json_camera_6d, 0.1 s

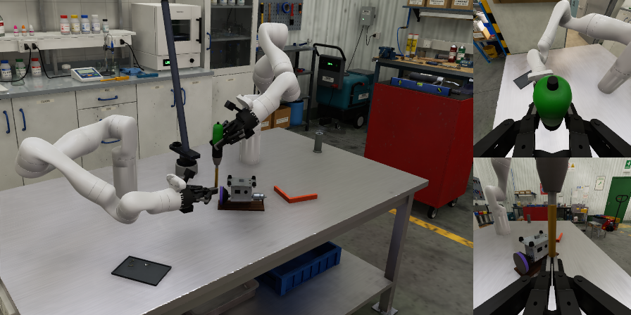R -87 116 1536, 76 -12 64, 64 30 -71, 2. L -60 -53 1487, -78 62 -14, -43 -35 83, 34. Camera 804, 4 -93 -36
{"right": {"position": [-0.087, 0.116, 1.536], "rotation": [0.109, -0.945, -0.308, 0.640, 0.303, -0.706], "gripper": 0.002}, "left": {"position": [-0.060, -0.053, 1.487], "rotation": [-0.464, -0.706, -0.535, -0.429, -0.349, 0.833], "gripper": 0.034}}

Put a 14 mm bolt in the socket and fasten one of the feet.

{"right": {"position": [-0.087, 0.116, 1.536], "rotation": [0.108, -0.945, -0.308, 0.641, 0.303, -0.706], "gripper": 0.016}, "left": {"position": [-0.060, -0.054, 1.487], "rotation": [-0.469, -0.705, -0.533, -0.429, -0.346, 0.835], "gripper": 0.000}}
